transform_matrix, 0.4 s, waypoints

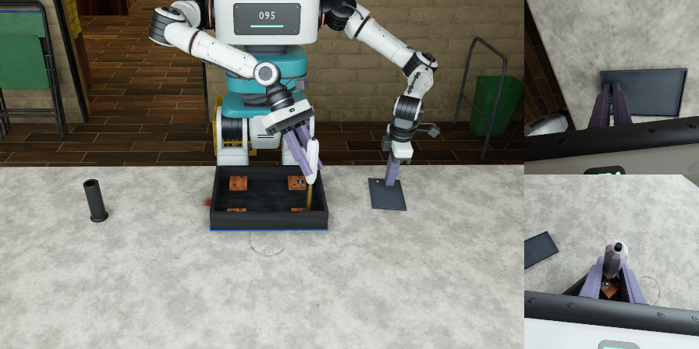R 604 106 176, 48 43 -76, 67 -75 0, 28. L 429 369 18, -14 1 -99, 99 -5 -14, 7. Base. Camera 1538 -31 781, -83 1 -56, 1 100 0
right matrix: 0.570 0.666 0.481 0.604 0.510 -0.746 0.429 0.106 0.644 0.000 -0.765 0.176; gripper: 0.028
left matrix: 0.048 0.989 -0.137 0.429 0.999 -0.047 0.010 0.369 0.003 -0.137 -0.991 0.018; gripper: 0.007
base: 0.000 0.000 0.000

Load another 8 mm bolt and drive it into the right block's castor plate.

right matrix: 0.570 0.666 0.481 0.603 0.509 -0.746 0.431 0.106 0.645 -0.001 -0.764 0.174; gripper: 0.000
left matrix: 0.048 0.989 -0.137 0.432 0.999 -0.047 0.010 0.369 0.003 -0.137 -0.991 0.018
